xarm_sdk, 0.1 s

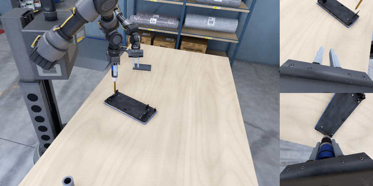R 379 -95 976, 0 0 -100, 17 -99 0, 35. L 532 194 859, 0 -70 -71, -100 7 -7, 21. Base. Camera 402 -1123 1575, 11 80 -59, 99 -9 6
right.set_servo_cartesian([379.3, -95.3, 975.9, -179.8, -0.3, 9.8])
right.set_gripper_position(274)
left.set_servo_cartesian([531.6, 193.5, 859.4, -174.6, -44.1, -97.6])
left.set_gripper_position(162)
base.move(0.0, 0.0, 0.0)

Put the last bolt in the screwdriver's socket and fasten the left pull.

right.set_servo_cartesian([376.9, -96.6, 968.8, -179.9, -0.1, 9.8])
right.set_gripper_position(197)
left.set_servo_cartesian([550.5, 244.9, 853.8, -175.0, -31.6, -98.9])
